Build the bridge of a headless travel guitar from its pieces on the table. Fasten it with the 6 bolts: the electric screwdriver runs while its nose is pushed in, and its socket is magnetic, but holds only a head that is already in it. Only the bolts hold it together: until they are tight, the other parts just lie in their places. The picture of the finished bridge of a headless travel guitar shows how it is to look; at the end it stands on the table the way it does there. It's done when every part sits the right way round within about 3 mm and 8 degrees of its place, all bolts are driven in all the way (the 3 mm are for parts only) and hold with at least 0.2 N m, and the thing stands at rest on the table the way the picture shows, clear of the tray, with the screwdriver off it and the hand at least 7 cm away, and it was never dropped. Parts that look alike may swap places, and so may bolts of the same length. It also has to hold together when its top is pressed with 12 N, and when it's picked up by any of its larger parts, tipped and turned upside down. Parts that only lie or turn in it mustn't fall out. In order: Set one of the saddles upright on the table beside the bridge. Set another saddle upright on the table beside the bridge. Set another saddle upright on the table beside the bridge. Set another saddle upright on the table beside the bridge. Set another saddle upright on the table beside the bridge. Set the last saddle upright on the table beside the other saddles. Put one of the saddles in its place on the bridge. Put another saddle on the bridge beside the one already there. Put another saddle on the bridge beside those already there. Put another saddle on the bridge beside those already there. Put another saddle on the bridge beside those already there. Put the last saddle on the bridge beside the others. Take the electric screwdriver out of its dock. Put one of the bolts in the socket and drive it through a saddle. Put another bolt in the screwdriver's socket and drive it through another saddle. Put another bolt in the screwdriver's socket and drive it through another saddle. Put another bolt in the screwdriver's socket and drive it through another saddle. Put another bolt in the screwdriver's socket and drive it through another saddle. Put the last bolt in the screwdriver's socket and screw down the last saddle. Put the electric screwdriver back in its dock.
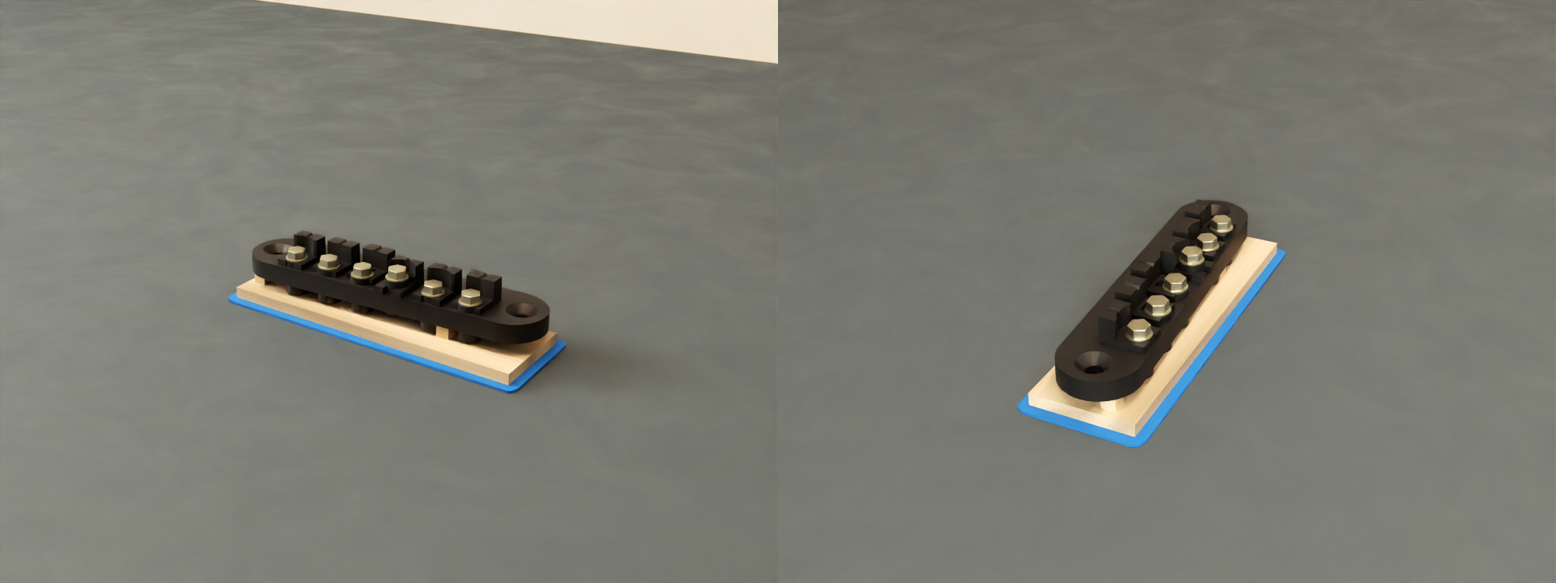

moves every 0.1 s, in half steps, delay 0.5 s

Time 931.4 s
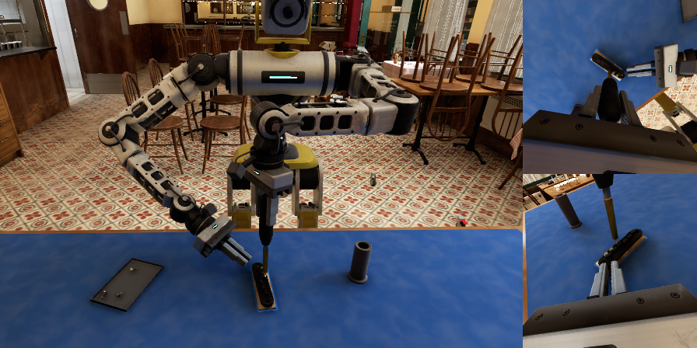C526 R490639407579546458453500412007e397578467 L500599395499600500446500584031e568546420

hold
hold
hold
hold
hold
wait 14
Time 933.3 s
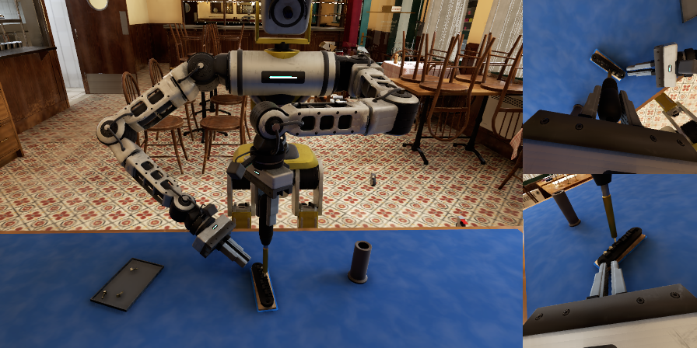C526 R490639407578547459453500412007e396577466 L500599395499600500446500584031e568546420

hold
hold
hold
hold
hold
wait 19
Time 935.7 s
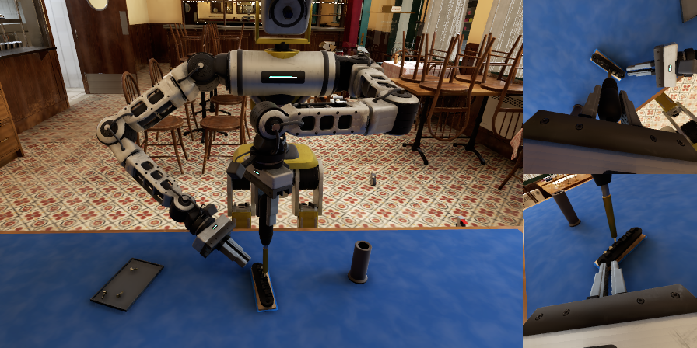C526 R490639407578547459453500412007e396577466 L500599395499600500446500584031e568546420

hold
hold
hold
hold
hold
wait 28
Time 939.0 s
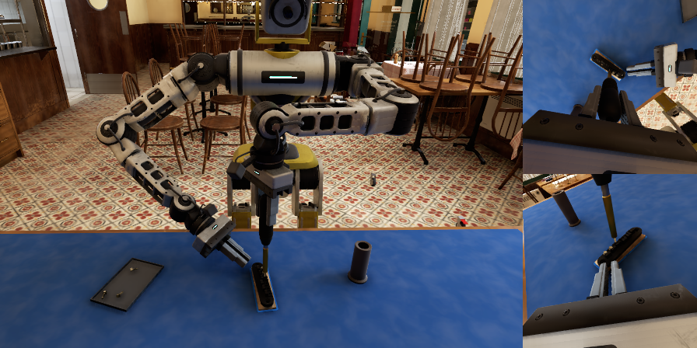C526 R490639407578547459453500412007e396577466 L500599395499600500446500584031e568546420

hold
hold
hold
hold
hold
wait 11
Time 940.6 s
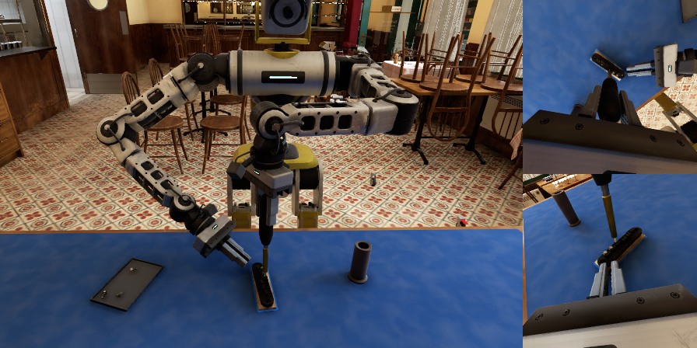C526 R490639407578547459453500412007e396577466 L500599395499600500446500584031e568546420

hold
hold
hold
hold
hold
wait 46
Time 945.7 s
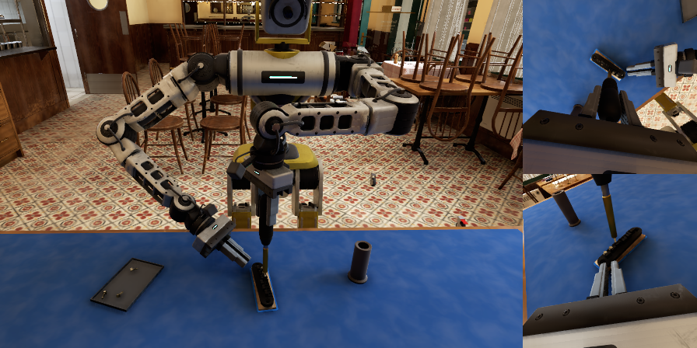C526 R490639407578547459453500412007e396577466 L500599395499600500446500584031e568546420

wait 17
L500500500
L500502500
L500504500
L503502501
L503502501
L501502502
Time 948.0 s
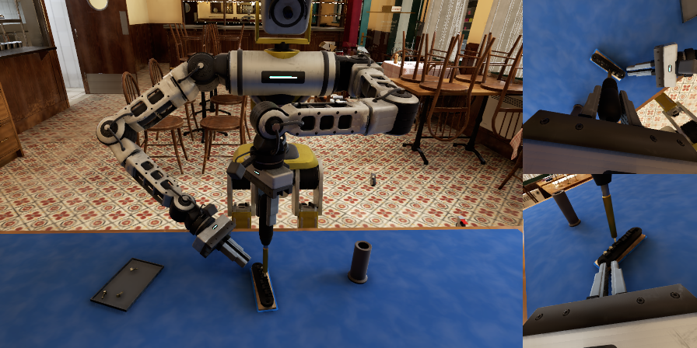C526 R490639407578547459453500412007e396577466 L500599395499600500446500584031e568546420

L500504500
L500506500
L500498500
hold
hold
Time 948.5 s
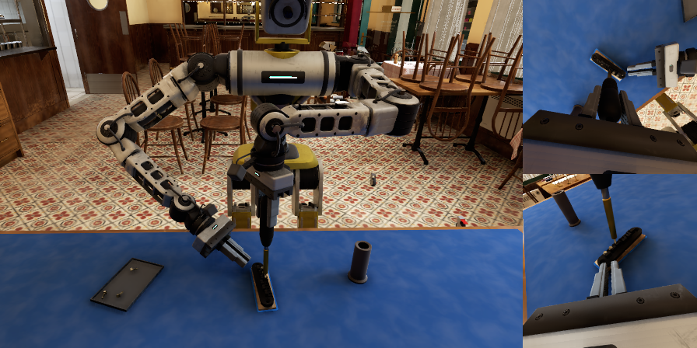C526 R490639407578547459453500412007e396577466 L501600395499600500446500584031e568546420

hold
hold
hold
hold
hold
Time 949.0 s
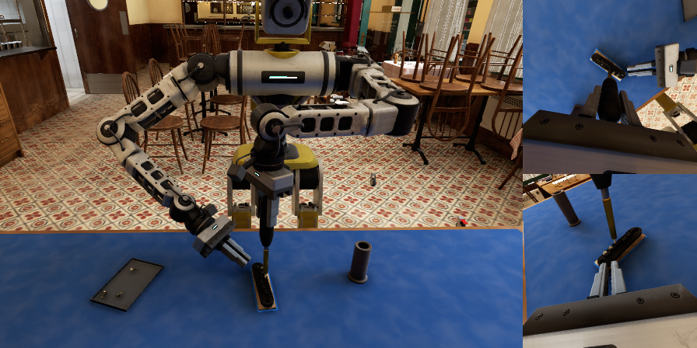C526 R490639407578547459453500412007e396577466 L501600395499600500446500584031e568546420

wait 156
L500496500
hold
L500496500
L499496498
hold
hold
hold
hold
hold
hold
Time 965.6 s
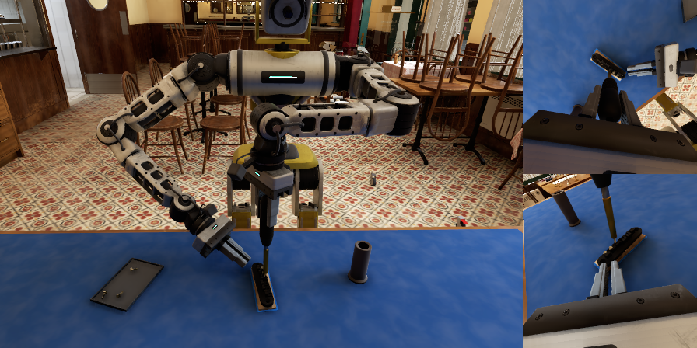C526 R490639407578547459453500412007e396577466 L501600395499600500446500584031e568546420

hold
hold
hold
L500500500
hold
L500502500
L498502501
L498502501
L500498500
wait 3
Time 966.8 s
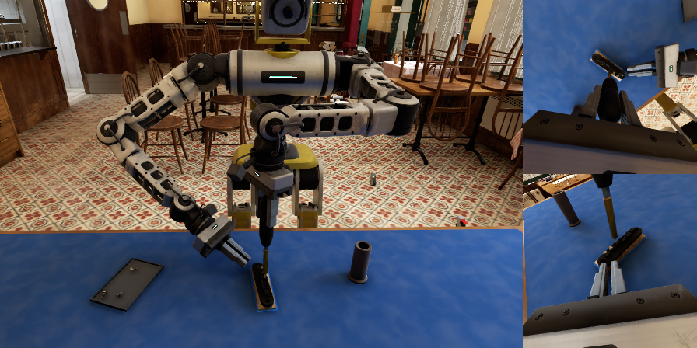C526 R490639407578547459453500412007e396577466 L500600395499600500446500584031e568546420

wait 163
L500496500
L500494500
hold
hold
hold
hold
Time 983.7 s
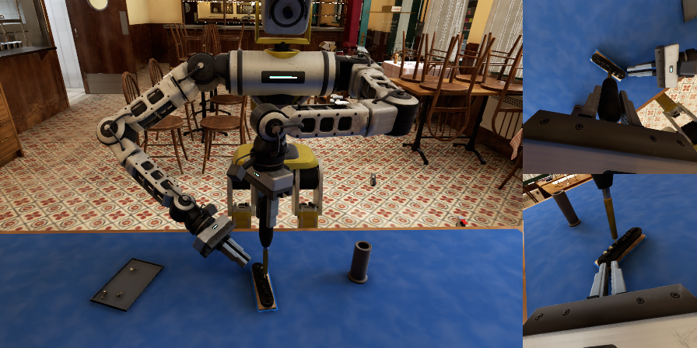C526 R490639407578547459453500412007e396577466 L500600395499600500446500584031e568546420

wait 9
L500500500
hold
L500502500
L500502500
L500504500
L500504500
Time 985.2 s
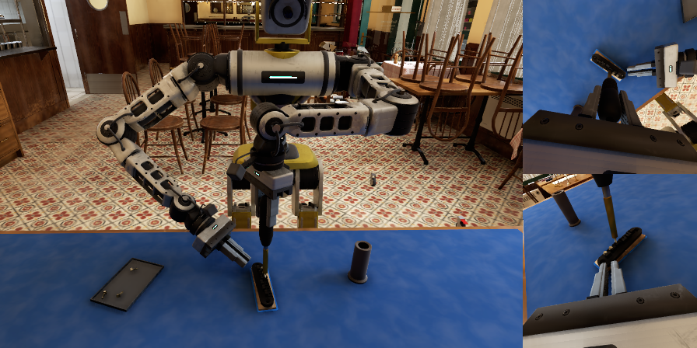C526 R490639407578547459453500412007e396577466 L500599395499600500446500584031e568546420

L500498500
hold
hold
hold
hold
hold
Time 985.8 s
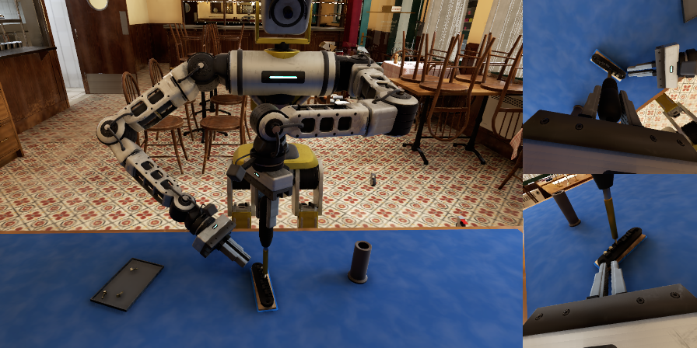C526 R490639407578547459453500412007e396577466 L500600395499600500446500584031e568547420

hold
hold
hold
hold
hold
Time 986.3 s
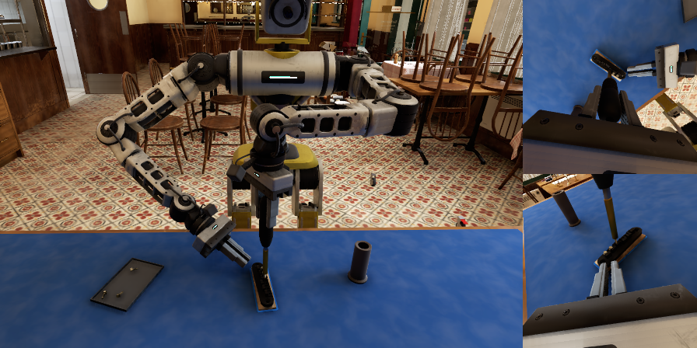C526 R490639407578547459453500412007e396577466 L500600395499600500446500584031e568547420

hold
hold
hold
hold
hold
hold
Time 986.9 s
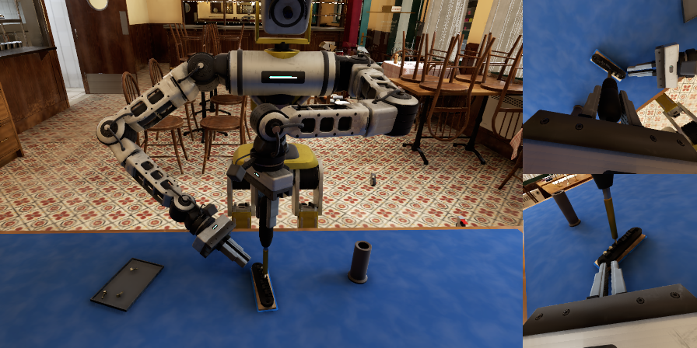C526 R490639407578547459453500412007e396577466 L500600395499600500446500584031e568547420

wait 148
L500496500
L499494498
hold
L501498502
hold
hold
hold
hold
hold
hold
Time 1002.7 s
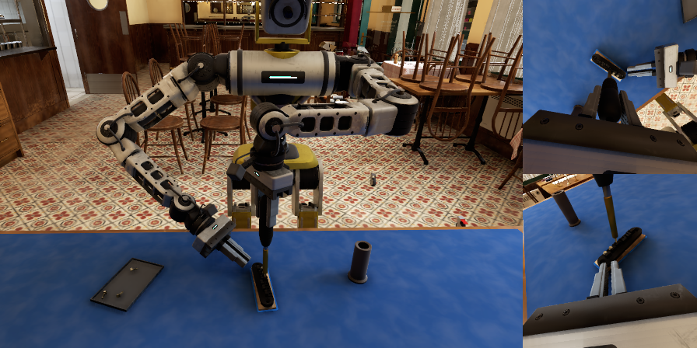C526 R490639407578547459453500412007e396577466 L500599395499600500446500584031e568546420

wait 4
L498500501
hold
L500502500
L500502500
L501502502
L500498500
hold
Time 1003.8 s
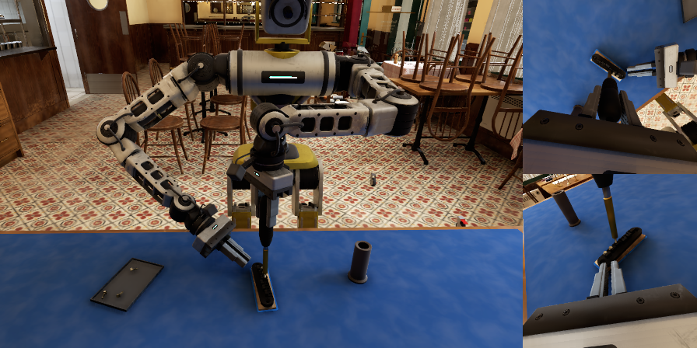C526 R490639407578547459453500412007e396577466 L500600395499600500446500584031e568546420

hold
hold
hold
hold
hold
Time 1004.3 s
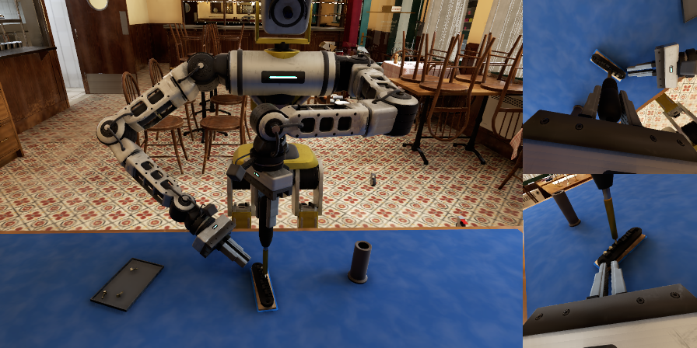C526 R490639407578547459453500412007e396577466 L500600395500600500446500584031e568547420

hold
hold
hold
hold
hold
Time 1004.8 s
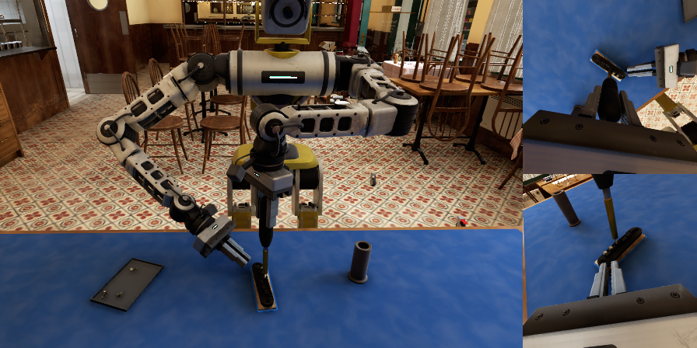C526 R490639407578547459453500412007e396577466 L500600395499600500446500584031e568547420

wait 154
L500496500
L500494500
hold
L499498503
L499498503
L501498502
hold
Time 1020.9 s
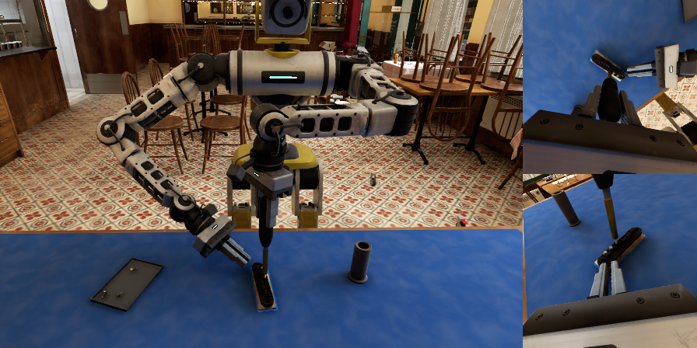C526 R490639407578547459453500412007e396577466 L500600395499600500446500584031e568547420

hold
hold
hold
hold
hold
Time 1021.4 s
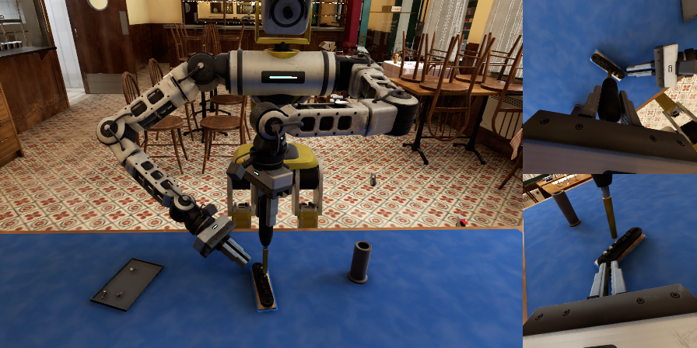C526 R490639407578547459453500412007e396577466 L500599395499600500446500584031e568546420

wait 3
L500500500
L498502501
L498502501
L500502500
L500504500
hold
L500498500
hold
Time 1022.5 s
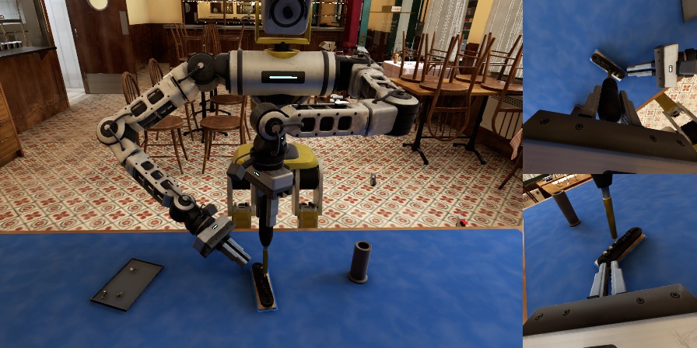C526 R490639407578547459453500412007e396577466 L500600395499600500446500584031e568547420

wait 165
L500496500
hold
L500496500
L502496499
hold
L502498499
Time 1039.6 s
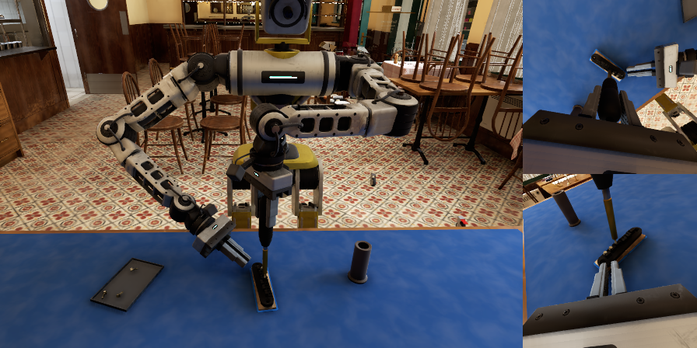C526 R490639407578547459453500412007e396577466 L500600395499600500446500584031e568547420

hold
hold
hold
hold
hold
hold
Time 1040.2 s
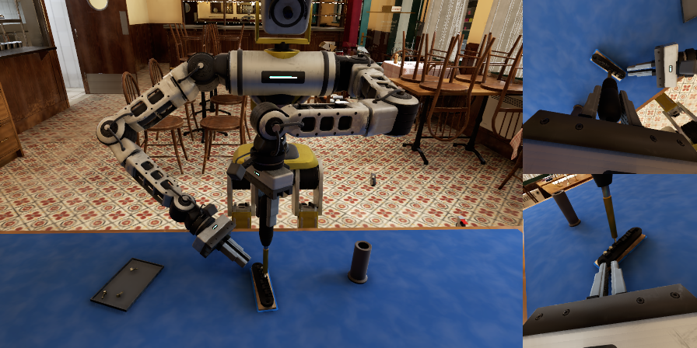C526 R490639407578547459453500412007e396577466 L500599395499600500446500584031e568546420

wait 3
L501502502
hold
L500502500
L500502500
L500504500
L500498500
hold
hold
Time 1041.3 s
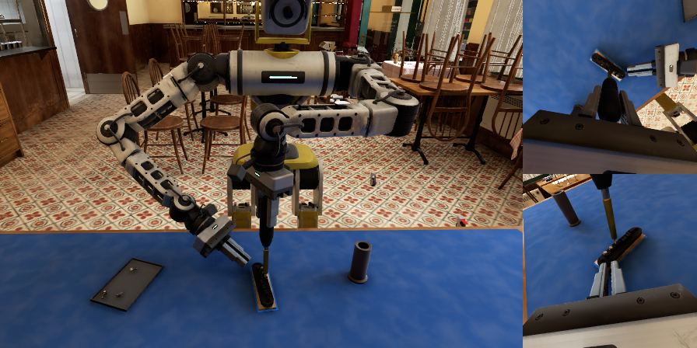C526 R490639407578547459453500412007e396577466 L501600395499600500446500584031e568547420

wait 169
L500496500
hold
L500496500
hold
hold
hold
hold
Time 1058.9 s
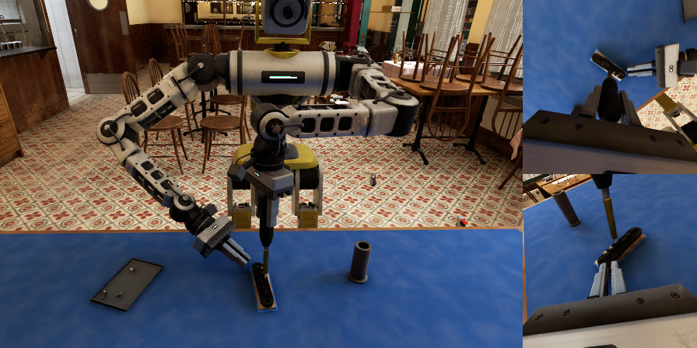C526 R490639407578547459453500412007e396577466 L501600395499600500446500584031e568547420

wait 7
L498500501
L498502501
L500502500
L502502499
L502502499
L500502500
L500502500
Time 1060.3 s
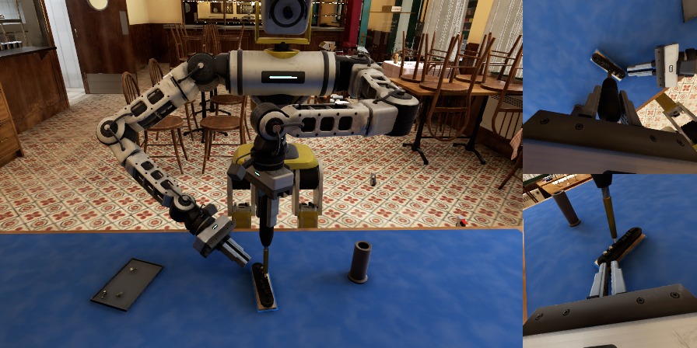C526 R490639407578547459453500412007e396577466 L500600395499600500446500584031e568547420

L501502502
L501502502
L502502499
L500502500
L500502500
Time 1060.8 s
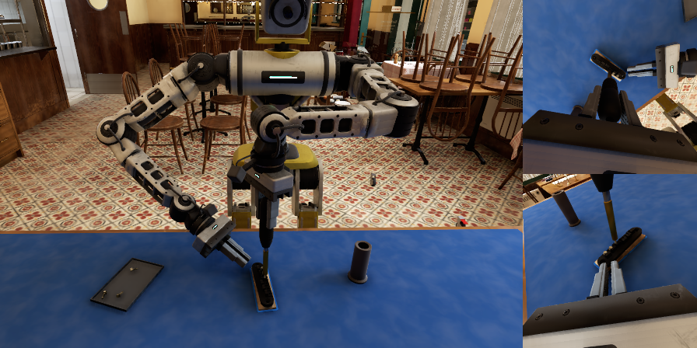C526 R490639407578547459453500412007e396577466 L500601395499600500446500584031e568547420

L500502500
L500502500
hold
L500502500
L500498500
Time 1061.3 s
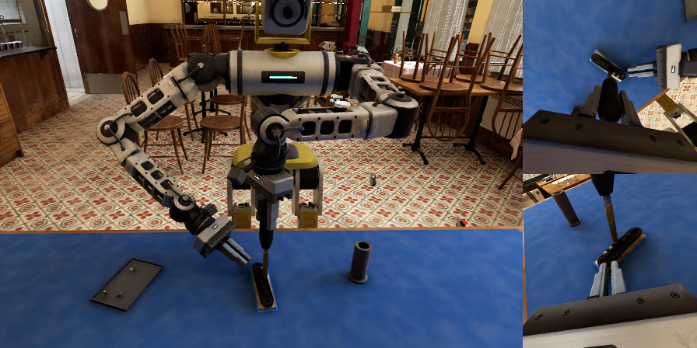C526 R490639407578547459453500412007e396577466 L501602395499600500446500584031e568548420

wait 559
R500498500500500500497 L500500500
R502494499 L501502502
R502490499 L501506502
R503484497 L503510501
R507484497 L502512499
R512486492 L500510500
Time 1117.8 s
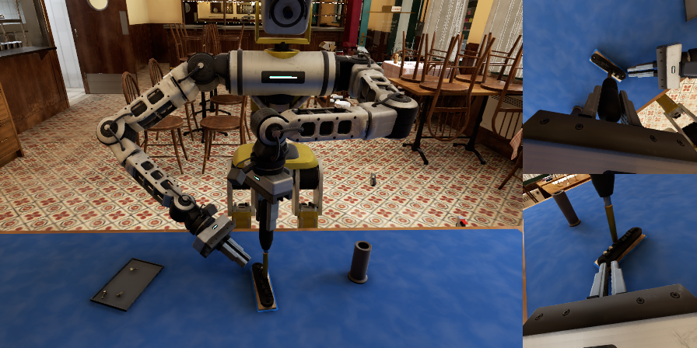C526 R490639407578547459453500412007e396577466 L500602395499600500446500584031e568548420

R516492491
R521496488
R525500487
R523500487 L502508499
R519502489
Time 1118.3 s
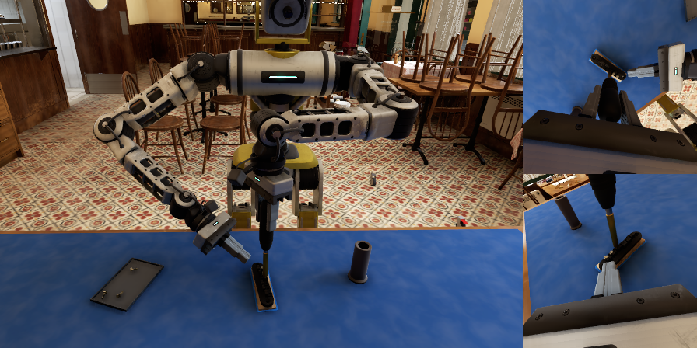C526 R491636406578547459453500412000e396574463 L500603395499600500446500584031e568548421

R511506495
R505508497 L502510499
R502508499
R500506500
R500504500
